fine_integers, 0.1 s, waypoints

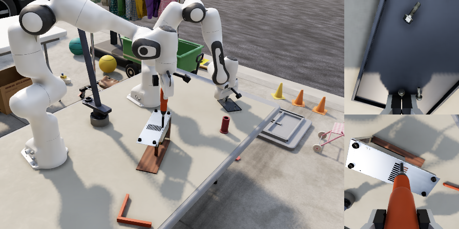R 441 -16 351, 1 0 -100, 74 -67 0, 35. L 409 687 15, 0 1 -100, -17 -99 -1, 1. Camera 1164 -1007 1012, -48 70 -53, 80 59 6
44126,-1569,35067,-28705,-12729,-131,3453,40923,68706,1503,-31250,2656,26,112

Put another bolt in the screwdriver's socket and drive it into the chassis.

44134,-1545,35161,-28653,-12858,-95,0,40920,68705,1753,-31346,2753,4,0
